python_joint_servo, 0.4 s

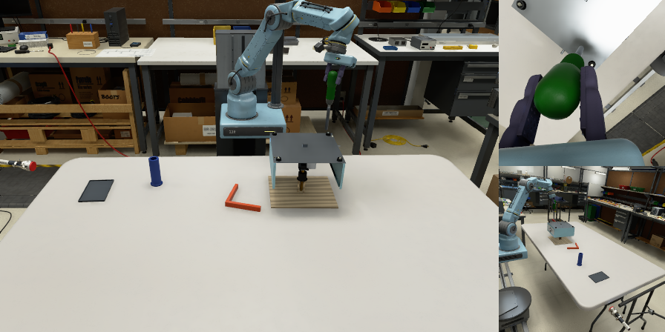R joints -36 32 0 62 -52 98 -131, 579 290 429, 29 -25 -92, -65 -76 0, 34. Torso joints 513. Base. Camera 1881 -39 811, -87 4 -49, 4 100 1
arm.servo_j([-0.633, 0.559, -0.005, 1.074, -0.904, 1.715, -2.288])
arm.gripper.move(0.034)
torso.move(0.513)
base.move(0.000, 0.000, 0.000)

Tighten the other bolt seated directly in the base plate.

arm.servo_j([-0.716, 0.574, 0.010, 1.111, -0.913, 1.700, -2.172])
arm.gripper.move(0.000)
